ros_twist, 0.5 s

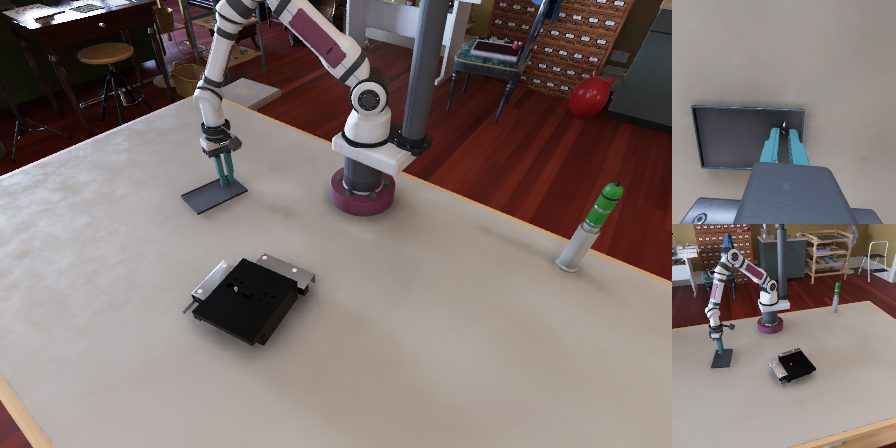R 187 -318 15, 0 -1 -100, -97 24 -1, 12. Camera 693 424 652, -59 -43 -68, -60 80 1

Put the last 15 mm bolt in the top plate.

twist: {linear: {x: 0.000, y: 0.000, z: -0.001}, angular: {x: 0.00, y: 0.00, z: 0.00}}
gripper: {position: 0.000}
